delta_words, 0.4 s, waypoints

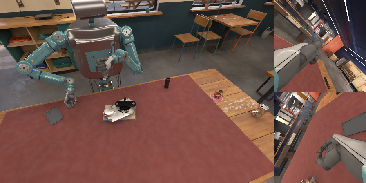R -443 734 581, 82 9 -57, -54 46 -71, 0, tips 18 40 106, 19 53 107, 7 46 63. L -262 418 626, -96 -4 -26, -26 -2 96, 0, tips 66 -95 80, 22 -45 79, 5 -45 77. Base. Camera 850, 0 71 70, 100 -1 0

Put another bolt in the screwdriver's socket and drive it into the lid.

R right 28 up 10 tipnear 12 ccw 13 tipright 3t500505498i501495497m500500500 L left 64 up 10 near 19 cw 1t498499500i500500495m500500495 B500500500
